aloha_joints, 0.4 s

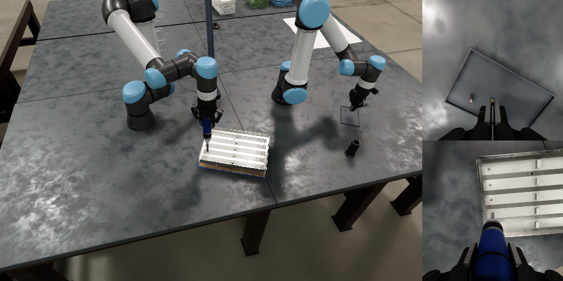R joints 24 -8 115 108 90 -125, 386 -126 231, 0 0 -100, 50 86 0, 38. L joints -73 -2 139 135 90 -165, 290 711 57, 0 -3 -100, 100 -3 0, 2. Camera 1227 -321 1076, -65 16 -74, 24 97 0
[-1.282, -0.038, 2.430, 2.357, 1.564, -2.878, 0.02, 0.424, -0.143, 2.009, 1.882, 1.577, -2.188, 0.44]

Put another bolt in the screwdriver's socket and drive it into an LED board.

[-1.282, -0.038, 2.430, 2.357, 1.565, -2.878, 0.00, 0.425, -0.141, 2.015, 1.889, 1.576, -2.187, 0.00]
